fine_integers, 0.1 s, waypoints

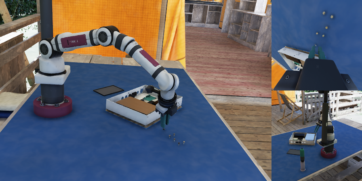R 489 -175 47, 12 45 -88, -72 -57 -39, 11. Camera 283 -1167 557, 7 93 -35, 100 -5 8
48892,-17542,4714,-24281,10890,1110,1110

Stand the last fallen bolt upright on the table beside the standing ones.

48859,-17088,4742,-25465,9602,850,1110
